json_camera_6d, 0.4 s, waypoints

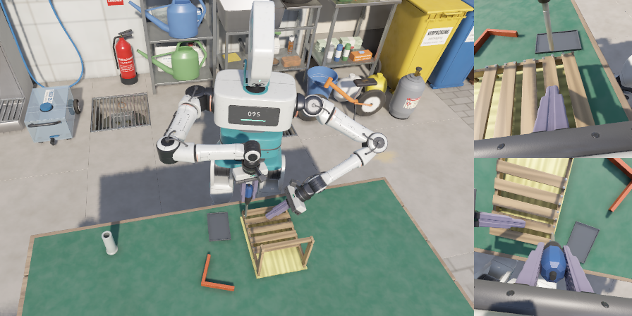R 44 159 1505, -4 71 70, -95 19 -24, 34. L 143 255 1622, -74 56 37, -20 -71 68, 0. Base. Camera 1395, 4 -70 -71
{"right": {"position": [0.044, 0.159, 1.505], "rotation": [0.305, 0.677, -0.670, -0.952, 0.186, -0.244], "gripper": 0.034}, "left": {"position": [0.143, 0.255, 1.622], "rotation": [-0.643, -0.429, -0.635, -0.201, -0.705, 0.680], "gripper": 0.000}, "base": [0.000, 0.000, 0.000]}

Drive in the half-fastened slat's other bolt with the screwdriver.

{"right": {"position": [0.045, 0.159, 1.503], "rotation": [0.297, 0.683, -0.667, -0.954, 0.182, -0.239], "gripper": 0.000}, "left": {"position": [0.144, 0.258, 1.625], "rotation": [-0.649, -0.422, -0.633, -0.201, -0.707, 0.678], "gripper": 0.000}, "base": [0.000, 0.000, 0.000]}
